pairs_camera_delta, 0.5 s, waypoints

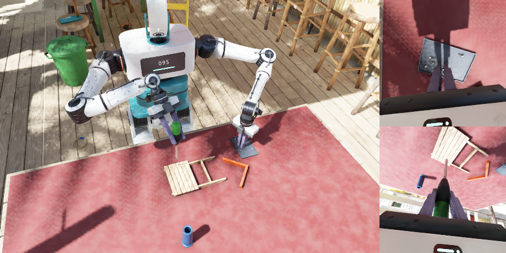R -49 51 1199, 39 90 22, 78 -44 44, 35. L 275 97 1540, -2 70 71, 69 52 -50, 7. Base. Camera 1186, 1 -69 -72

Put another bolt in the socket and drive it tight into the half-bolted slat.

R: position x=+0 y=-1 z=+0 rotation rx=-0.1 ry=-0.2 rz=-0.4 grip=-35 | L: position x=+0 y=+1 z=+1 rotation rx=+0.4 ry=-0.4 rz=-0.6 grip=+3 | base forward=+1 left=+0 turn_left=+0.0
